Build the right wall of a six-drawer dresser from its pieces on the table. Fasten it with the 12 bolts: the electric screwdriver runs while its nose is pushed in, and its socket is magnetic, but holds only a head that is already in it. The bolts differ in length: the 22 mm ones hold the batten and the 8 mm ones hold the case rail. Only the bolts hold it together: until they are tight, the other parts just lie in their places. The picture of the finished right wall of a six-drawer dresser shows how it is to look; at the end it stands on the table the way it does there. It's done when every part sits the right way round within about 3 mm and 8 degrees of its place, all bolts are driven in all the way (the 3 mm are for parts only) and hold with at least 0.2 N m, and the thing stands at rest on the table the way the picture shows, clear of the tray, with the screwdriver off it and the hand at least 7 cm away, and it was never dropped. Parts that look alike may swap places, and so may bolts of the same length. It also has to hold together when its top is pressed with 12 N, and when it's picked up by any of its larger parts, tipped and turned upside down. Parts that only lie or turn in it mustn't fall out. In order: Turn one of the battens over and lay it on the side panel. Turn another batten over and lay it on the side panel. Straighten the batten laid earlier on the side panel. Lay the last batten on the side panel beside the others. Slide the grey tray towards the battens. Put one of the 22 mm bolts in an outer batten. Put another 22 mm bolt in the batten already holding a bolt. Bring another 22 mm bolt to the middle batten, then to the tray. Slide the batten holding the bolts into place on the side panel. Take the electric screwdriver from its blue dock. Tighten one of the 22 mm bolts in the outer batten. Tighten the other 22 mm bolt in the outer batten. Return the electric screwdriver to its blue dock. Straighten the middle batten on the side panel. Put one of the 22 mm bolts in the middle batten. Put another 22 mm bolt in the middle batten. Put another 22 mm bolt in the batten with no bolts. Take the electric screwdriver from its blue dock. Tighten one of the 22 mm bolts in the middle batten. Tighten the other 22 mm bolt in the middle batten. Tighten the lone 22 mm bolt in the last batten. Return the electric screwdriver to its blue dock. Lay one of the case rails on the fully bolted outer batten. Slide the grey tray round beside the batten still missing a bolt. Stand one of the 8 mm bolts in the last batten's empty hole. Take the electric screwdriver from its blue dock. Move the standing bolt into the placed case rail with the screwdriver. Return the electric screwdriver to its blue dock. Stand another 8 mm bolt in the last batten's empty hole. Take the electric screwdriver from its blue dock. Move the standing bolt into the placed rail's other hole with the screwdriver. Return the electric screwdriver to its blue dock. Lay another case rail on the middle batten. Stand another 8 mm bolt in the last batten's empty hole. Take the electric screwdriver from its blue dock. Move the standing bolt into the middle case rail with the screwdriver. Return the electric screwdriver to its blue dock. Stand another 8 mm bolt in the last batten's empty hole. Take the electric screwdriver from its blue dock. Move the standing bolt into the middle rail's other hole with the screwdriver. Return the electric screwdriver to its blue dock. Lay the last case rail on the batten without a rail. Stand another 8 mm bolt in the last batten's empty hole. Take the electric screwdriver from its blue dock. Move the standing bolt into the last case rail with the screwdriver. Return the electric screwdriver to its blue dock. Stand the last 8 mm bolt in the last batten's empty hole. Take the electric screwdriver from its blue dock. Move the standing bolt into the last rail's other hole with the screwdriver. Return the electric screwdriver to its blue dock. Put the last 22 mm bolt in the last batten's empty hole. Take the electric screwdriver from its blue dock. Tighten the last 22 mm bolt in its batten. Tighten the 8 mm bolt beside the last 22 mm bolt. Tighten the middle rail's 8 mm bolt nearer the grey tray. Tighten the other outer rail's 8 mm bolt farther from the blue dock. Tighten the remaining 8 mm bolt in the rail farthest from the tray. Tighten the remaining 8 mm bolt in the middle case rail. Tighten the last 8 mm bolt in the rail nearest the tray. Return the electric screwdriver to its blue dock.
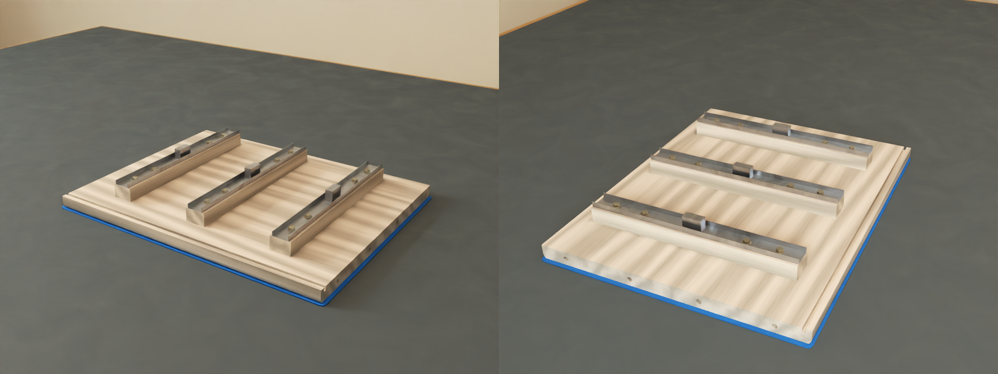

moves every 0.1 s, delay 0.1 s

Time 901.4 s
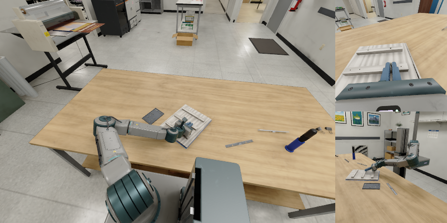C546 R539686396560542568575500434006e420635351 E420547

hold
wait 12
R500500500500500500514
R500500500500500500508
hold
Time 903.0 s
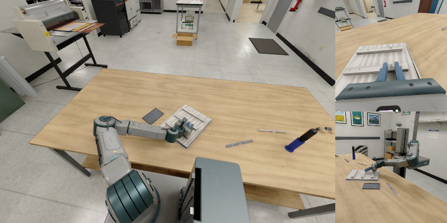C546 R539686396560542568575500434014e420635351 E420547

hold
hold
hold
hold
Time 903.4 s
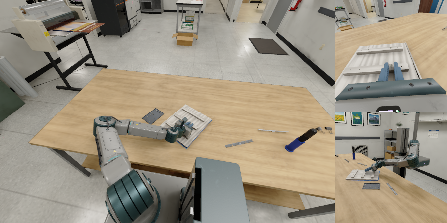C546 R539686396560542568575500434014e420635351 E420547

hold
hold
hold
hold
